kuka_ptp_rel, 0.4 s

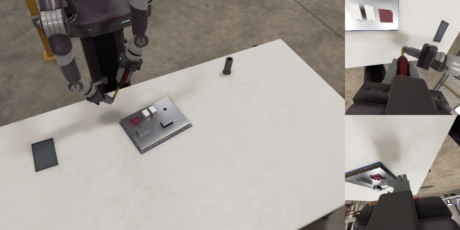R joints 9 46 57 80 85 34 -5, 339 -107 91, 0 57 -82, -100 0 1, 2. L joints -22 23 50 98 94 26 -69, 339 -30 208, -1 -46 -89, -1 -89 46, 30. Torso joints 844. Base. Camera 1300 -242 1193, -55 27 -79, 42 91 2

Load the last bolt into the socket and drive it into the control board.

R: PTP_REL {A1 -0.02, A2 0.24, A3 -0.10, A4 -0.15, A5 -0.05, A6 0.02, A7 0.13}
R: GRIP(15.9)
L: GRIP(20.3)
